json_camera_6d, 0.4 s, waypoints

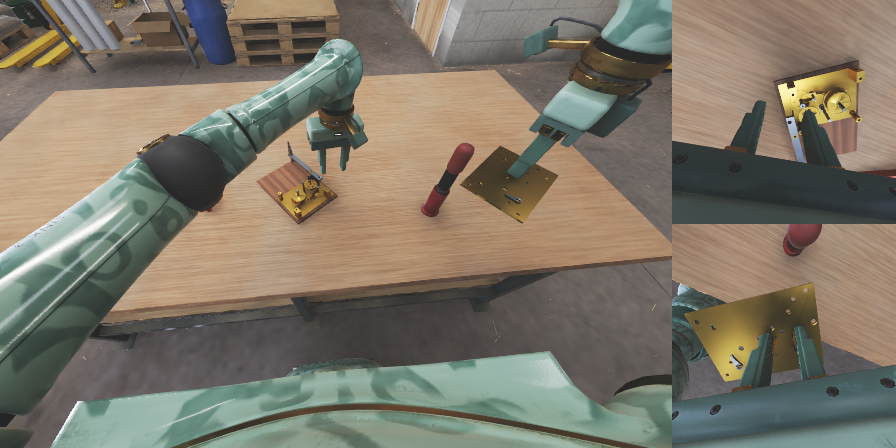R 296 -95 352, 0 54 84, 73 -57 36, 25. L -7 -142 550, -5 54 84, -96 21 -19, 40. Base. Camera 508, 0 -54 -84
{"right": {"position": [0.296, -0.095, 0.352], "rotation": [-0.678, -0.620, 0.393, 0.735, -0.572, 0.365], "gripper": 0.025}, "left": {"position": [-0.007, -0.142, 0.550], "rotation": [0.278, 0.815, -0.509, -0.959, 0.208, -0.191], "gripper": 0.040}, "base": [0.000, 0.000, 0.000]}

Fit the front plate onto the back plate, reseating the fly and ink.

{"right": {"position": [0.295, -0.096, 0.351], "rotation": [-0.679, -0.621, 0.393, 0.735, -0.570, 0.368], "gripper": 0.000}, "left": {"position": [-0.021, -0.146, 0.551], "rotation": [0.560, 0.706, -0.434, -0.828, 0.453, -0.331], "gripper": 0.005}, "base": [0.000, 0.000, 0.000]}
